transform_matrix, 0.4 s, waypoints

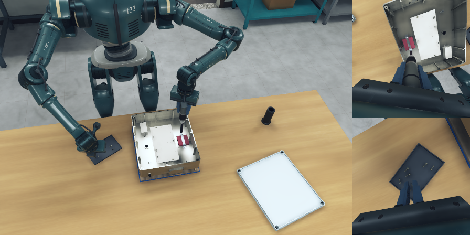R 448 -166 803, -35 8 -93, 21 98 0, 9. L 420 231 976, 1 0 -100, -49 -87 0, 30. Base. Camera 1213 -8 1978, -60 16 -79, 20 98 4
right matrix: -0.913 0.213 -0.348 0.448 0.199 0.977 0.076 -0.166 0.356 0.000 -0.934 0.803; gripper: 0.009
left matrix: 0.869 -0.494 0.007 0.420 -0.494 -0.869 -0.001 0.231 0.007 -0.002 -1.000 0.976; gripper: 0.030
base: 0.000 0.000 0.000

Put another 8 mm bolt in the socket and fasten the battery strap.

right matrix: -0.913 0.213 -0.348 0.448 0.199 0.977 0.076 -0.166 0.356 0.000 -0.935 0.804; gripper: 0.010
left matrix: 0.870 -0.494 0.007 0.421 -0.494 -0.870 -0.002 0.231 0.007 -0.002 -1.000 0.974; gripper: 0.000
